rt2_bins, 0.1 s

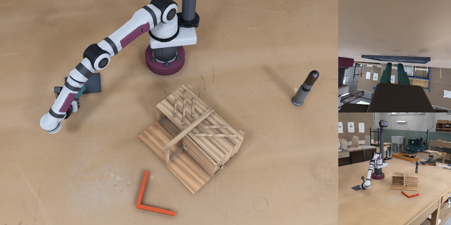R 117 -361 26, -86 29 -42, -32 -95 0, 13. Camera 879 -82 1090, -49 5 -87, 13 99 -1

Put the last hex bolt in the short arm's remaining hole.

0 128 127 126 128 128 128 214
